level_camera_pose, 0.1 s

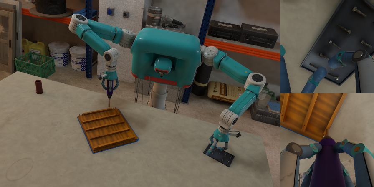R -97 740 1203, 1 100 0, -14 0 99, 29, tips 0 -21 123, 21 0 123, 0 22 122, -21 0 122. L 529 888 931, 0 100 1, 68 1 -74, 9, tips 0 11 111, 93 0 111, 0 -11 111, -96 0 109. Base. Camera 915, 6 53 85, 99 -12 0
R476685551501600500486500599029t500500500i500500500m500500500r500500500 L632722483500600501568501426009t500500500i500500500m500500500r500500500 B500500500

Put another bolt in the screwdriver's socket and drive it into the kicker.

R476686551501600500486500599014t500524485i465493476m503472482r532493479 L632726483499600502566502425009i503500497r499500500
